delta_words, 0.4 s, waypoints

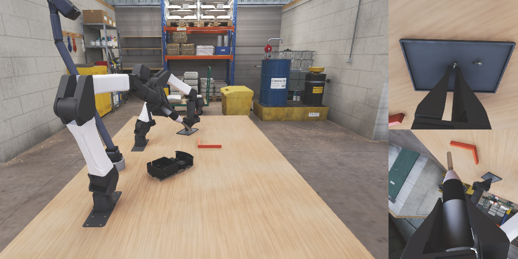R -110 242 1026, 58 50 65, -77 60 22, 36. L -54 479 1557, 3 100 -3, 59 1 80, 10. Camera 498, 0 30 96, 100 1 0

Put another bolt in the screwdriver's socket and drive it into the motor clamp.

R tipaway 0 close 10 L left 1 down 3 tipaway 0
